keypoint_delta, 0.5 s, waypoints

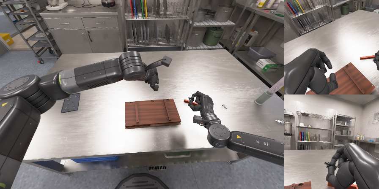R 256 468 391, -32 58 75, 45 -60 66, 0, tips 17 36 106, 19 53 108, 6 44 65, -10 42 58, -21 41 53. L 72 378 393, 39 92 -4, -13 1 -99, 4, tips 18 -33 107, 18 -61 108, 6 -44 74, -10 -40 66, -21 -39 59. Base. Camera 603, 0 74 67, 100 0 0

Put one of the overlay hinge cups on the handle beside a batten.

R398499492494450531503452525t501502499i500498498m500500500r500499501l500500500 L469499501526487503512494493t500501500i500500500m500500500r500500500l500500500
